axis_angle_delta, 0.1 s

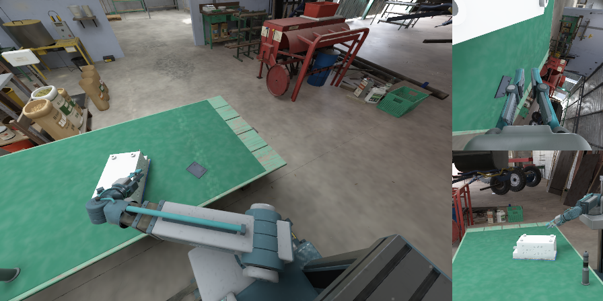R 551 317 192, 77 -43 -47, 48 -9 87, 11. Base. Head -28 50. Camera 23 133 806, 57 -31 -76, -47 -88 0

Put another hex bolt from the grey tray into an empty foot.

position: 0.4 -1.9 -0.4; rotation: 0.70 0.06 -0.71 11.9
base: 0.0 0.0 0.0
